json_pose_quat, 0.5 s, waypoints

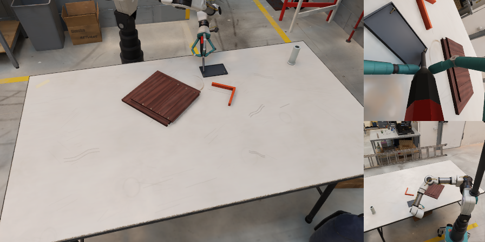R 553 -109 809, 28 -83 -48, -73 -51 46, 18, tips 0 -15 166, 13 7 166, -14 7 166. Base. Camera 903 -1390 1783, -23 61 -76, 93 36 1
{"arm": {"position": [0.553, -0.109, 0.809], "rotation": [0.398, 0.809, -0.293, 0.319], "gripper": 0.018, "thumb": [0.000, -0.015, 0.166], "index": [0.013, 0.007, 0.166], "middle": [-0.014, 0.007, 0.166]}, "base": [0.000, 0.000, 0.000]}

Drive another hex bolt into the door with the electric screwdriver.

{"arm": {"position": [0.555, -0.120, 0.804], "rotation": [0.396, 0.810, -0.293, 0.318], "gripper": 0.003, "thumb": [0.000, -0.002, 0.159], "index": [0.000, -0.001, 0.158], "middle": [0.000, -0.003, 0.156]}}
